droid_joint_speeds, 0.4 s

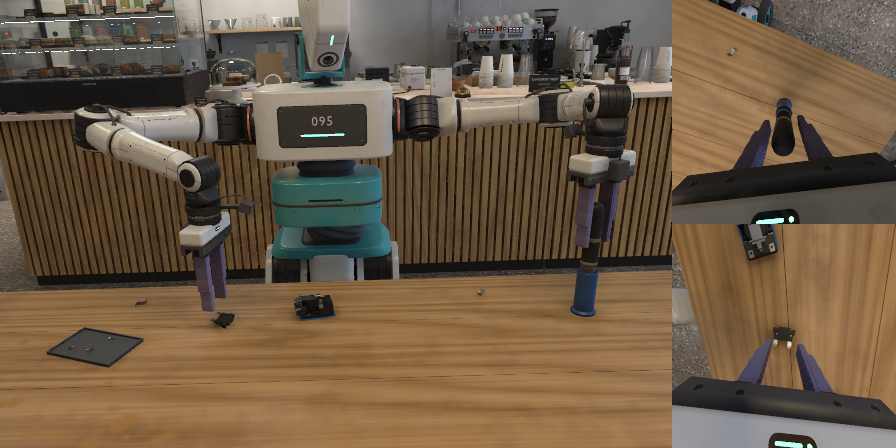R joints 100 51 -109 115 -89 77 -16, 410 -219 56, 0 0 -100, 98 -20 0, 47. L joints 122 84 -113 91 -86 99 -143, 394 530 161, 0 -1 -100, -50 86 -1, 50. Torso joints 287. Base. Camera 1406 72 552, -94 -4 -33, -3 100 -4

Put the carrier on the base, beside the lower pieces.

[-0.02, -0.01, -0.01, 0.00, -0.02, -0.02, 0.00, 0.63, 0.28, -0.15, 0.14, -0.19, 0.08, 0.43, -0.03, 0.61, 0.009, 0.000, 0.000, 0.000]
